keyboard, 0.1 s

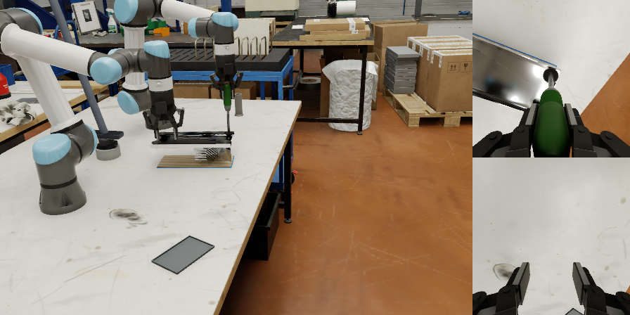R -255 488 1419, 0 100 0, 100 0 2, 50. L -55 436 1713, 0 100 -2, 96 1 28, 30. Camera 703, -2 38 92, 100 4 0

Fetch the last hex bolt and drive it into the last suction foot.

L> a1 f1 x30
